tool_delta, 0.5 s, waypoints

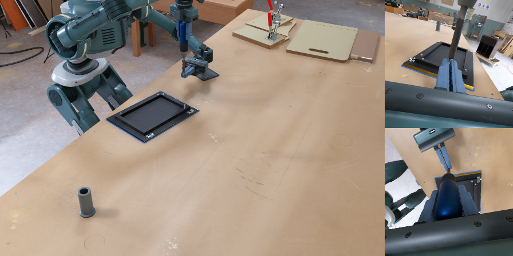R -21 715 1676, 0 100 -1, 78 0 -62, 35. L -16 901 1683, -48 3 -88, -88 0 48, 2. Base. Camera 991, 1 58 82, 100 -2 0

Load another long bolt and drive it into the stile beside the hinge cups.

R500500510501501500465 L501500500500500500503 B500500500
